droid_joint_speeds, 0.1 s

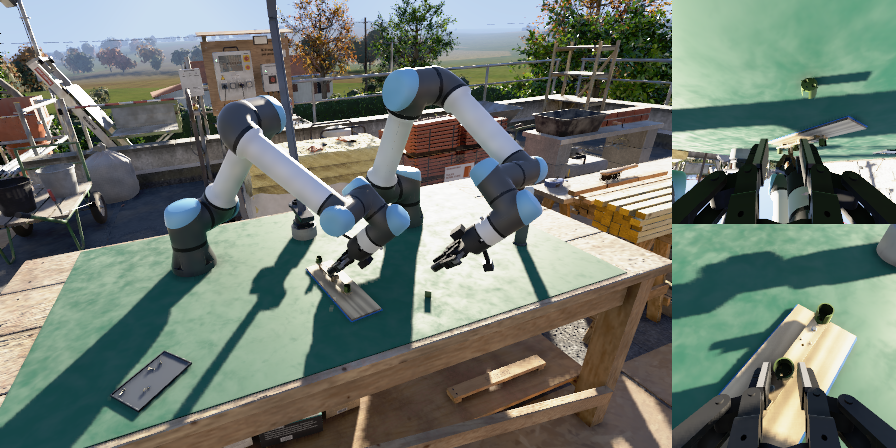R joints 41 38 83 77 92 -2, 357 3 51, -51 -49 -71, -69 73 0, 27. L joints -9 25 98 84 65 29, 541 257 104, -49 -51 -71, 73 -69 -1, 31. Camera 1313 -317 676, -85 29 -43, 35 94 -5

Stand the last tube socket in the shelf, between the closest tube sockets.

[0.00, 0.00, -0.03, -0.03, 0.00, 0.00, 0.60, 0.00, 0.00, 0.00, 0.00, 0.00, 0.00, 0.63]
